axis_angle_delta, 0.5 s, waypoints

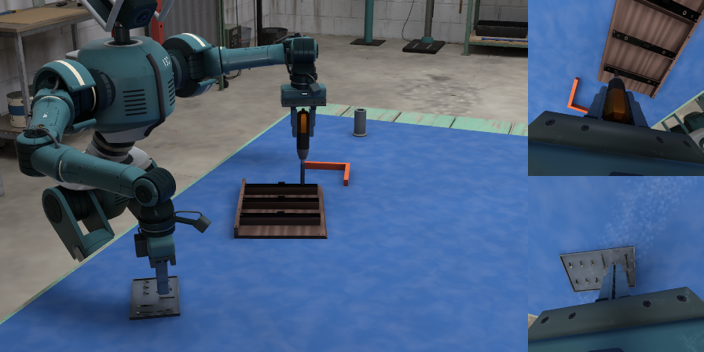R 569 -410 46, 0 1 -100, 79 -61 -1, 2. L 466 198 181, -1 1 -100, -76 -65 0, 32. Base. Camera 1478 -1224 747, -58 73 -37, 78 62 -1

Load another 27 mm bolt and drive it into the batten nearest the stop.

right position: 0.0 0.0 0.0; rotation: 0.21 0.97 0.11 0.1; gripper: 0.0
left position: 0.1 0.1 -0.1; rotation: -0.23 0.97 -0.02 0.3; gripper: 0.0
base: 0.0 0.0 0.0
